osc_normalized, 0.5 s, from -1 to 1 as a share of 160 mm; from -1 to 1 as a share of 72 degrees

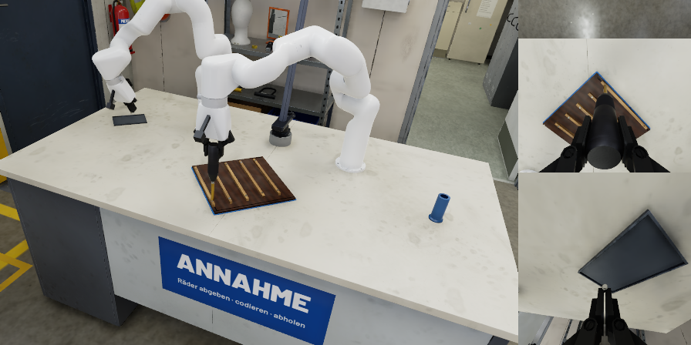R 143 -683 75, -38 17 -91, -11 -98 -14, 2. L 564 -57 218, 2 1 -100, 0 -100 -1, 35. Camera 1533 415 805, -81 -26 -52, -35 93 7

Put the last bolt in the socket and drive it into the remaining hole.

[0.384, 0.630, 0.021, 0.254, -0.153, 0.228, 1.00, 0.000, 0.001, -0.004, 0.000, 0.000, 0.000, 1.00]
